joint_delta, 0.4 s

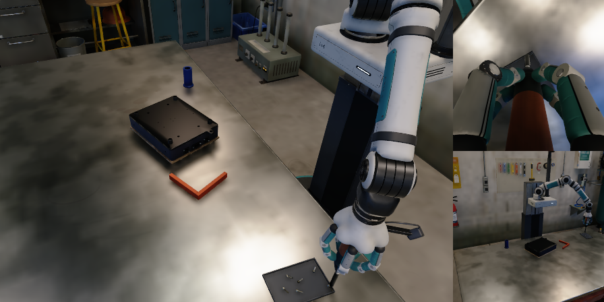R joints -51 57 80 -1 42 53, 458 486 134, 2 0 -100, 100 -1 2, 30, tips 0 -22 145, 20 -6 146, 13 19 146, -15 20 146, -23 -7 146. Torso joints 791. Base. Camera 874 729 773, -34 -68 -65, -90 43 2

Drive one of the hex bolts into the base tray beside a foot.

R529495495566515442485t499517491i470508479m483482486r514472481l533515473 B500500500
